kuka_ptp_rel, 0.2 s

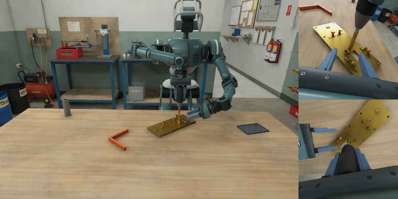R joints 100 26 -101 85 -81 83 -125, 513 -99 943, 3 2 -100, 5 -100 -1, 37. L joints 53 10 -51 49 -72 74 -86, 535 -42 832, -18 -88 -44, -98 20 0, 56. Torso joints 358. Base. Camera 1585 -283 1347, -93 1 -37, 0 100 0

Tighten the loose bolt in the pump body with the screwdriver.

R: GRIP(27.2)
